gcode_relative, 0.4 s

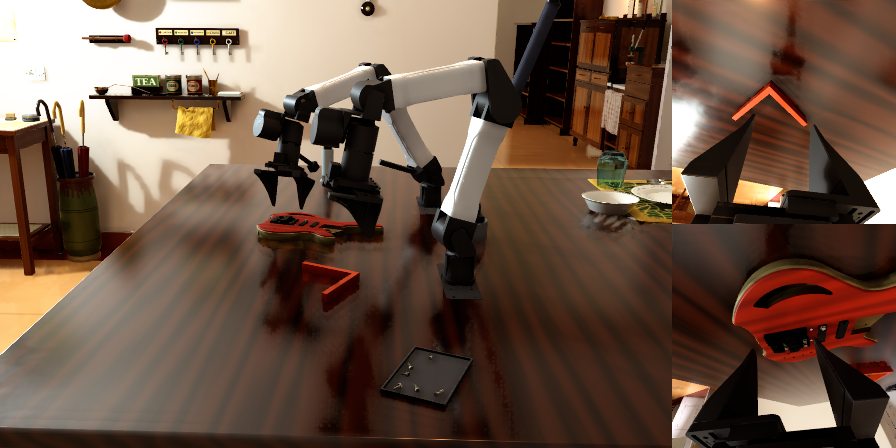R 447 -53 825, 13 35 -93, -94 33 -1, 75. L 250 348 888, 18 2 -98, -18 98 -1, 72. Camera 263 1599 1262, 4 -96 -28, -100 -4 1

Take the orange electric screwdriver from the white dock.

T1 G91 G1 X1.0 Y-62.7 Z17.4 A4.0 B-5.9 C-14.0 S74.8
T2 G91 G1 X0.0 Y0.1 Z0.0 A0.0 B0.0 C0.0 S71.8
